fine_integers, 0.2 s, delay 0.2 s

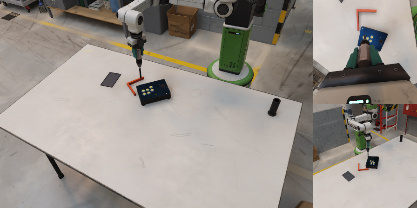R 712 -371 1081, 0 -7 -100, -93 36 -3, 33. Base. Camera 1655 349 1897, -57 -39 -73, -48 87 -9
71154,-37150,108101,17487,-25591,937,3289,0,0,0

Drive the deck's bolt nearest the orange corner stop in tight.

71211,-41083,105274,11798,-29081,213,15,0,3,0
